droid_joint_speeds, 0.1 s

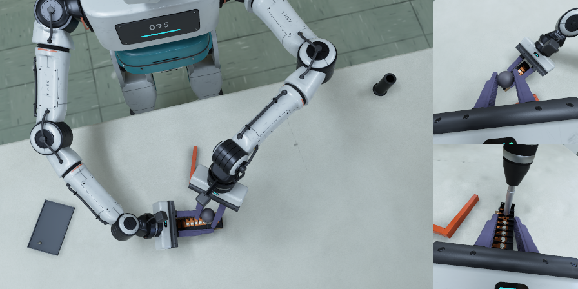R joints 65 20 -81 51 129 -52 100, 601 15 28, 8 83 -56, 99 -11 -1, 39. L joints 101 21 -96 79 91 -65 21, 606 16 195, 34 -28 -90, -63 -78 0, 35. Torso joints 308. Base. Camera 727 7 1278, -27 7 -96, 22 97 1

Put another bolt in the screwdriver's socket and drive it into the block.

[0.00, -0.01, 0.00, -0.03, 0.01, -0.02, 0.00, 0.78, -0.01, 0.01, -0.01, 0.03, -0.02, 0.02, 0.02, 0.80, 0.000, 0.000, 0.000, 0.00]
